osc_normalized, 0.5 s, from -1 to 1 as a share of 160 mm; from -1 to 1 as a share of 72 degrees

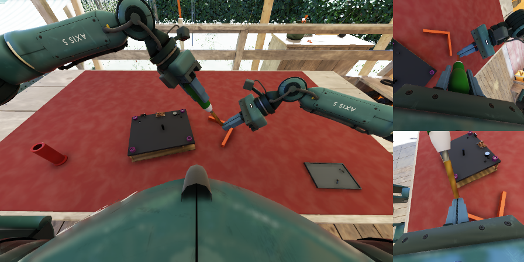R 420 -106 131, 0 72 -70, 100 -1 0, 1. L 423 -9 252, -1 -58 -82, -69 -59 43, 34. Base. Head 0 50. Camera 107 0 477, 64 0 -77, 0 -100 0

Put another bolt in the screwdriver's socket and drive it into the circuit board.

[0.001, 0.000, 0.003, 0.000, 0.000, 0.000, 1.00, 0.004, -0.004, 0.000, 0.003, 0.180, 0.255, 0.98, 0.000, 0.000, 0.000, 0.000, 0.000]
